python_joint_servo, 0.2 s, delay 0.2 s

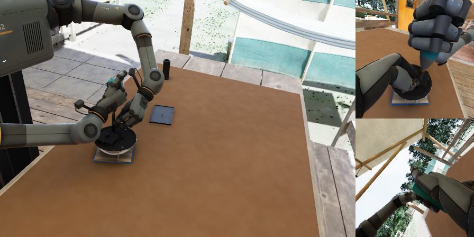R joints 46 41 -75 94 19 50 134, 444 98 1022, -67 66 34, 73 66 17, 0, tips 68 95 78, 24 36 85, 6 26 71, -12 22 64. L joints 65 67 -97 92 -14 41 131, 488 70 866, -53 -52 -67, -69 72 -1, 0, tips 17 -41 122, 24 -52 125, 6 -45 123, -14 -43 56. Torso joints 611. Base. Camera 1046 -617 1478, -35 76 -55, 87 48 10
right.servo_j([0.803, 0.714, -1.318, 1.649, 0.328, 0.876, 2.335])
right.gripper.move(0.000)
right.move_thumb(0.068, 0.095, 0.078)
right.move_index(0.024, 0.036, 0.085)
right.move_middle(0.006, 0.026, 0.071)
right.move_ring(-0.012, 0.022, 0.064)
left.servo_j([1.139, 1.164, -1.686, 1.610, -0.241, 0.716, 2.293])
left.gripper.move(0.000)
left.move_thumb(0.017, -0.041, 0.122)
left.move_index(0.024, -0.052, 0.125)
left.move_middle(0.006, -0.045, 0.123)
left.move_ring(-0.014, -0.043, 0.056)
torso.move(0.611)
base.move(0.000, 0.000, 0.000)

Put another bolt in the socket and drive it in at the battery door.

right.servo_j([0.816, 0.714, -1.323, 1.633, 0.318, 0.893, 2.333])
right.move_thumb(0.066, 0.095, 0.079)
right.move_index(0.024, 0.034, 0.079)
right.move_middle(0.006, 0.026, 0.065)
right.move_ring(-0.012, 0.025, 0.058)
left.servo_j([1.136, 1.165, -1.684, 1.621, -0.240, 0.706, 2.292])
left.move_thumb(0.020, -0.060, 0.114)
left.move_index(0.023, -0.039, 0.119)
left.move_middle(0.006, -0.038, 0.118)
base.move(0.000, 0.000, 0.001)
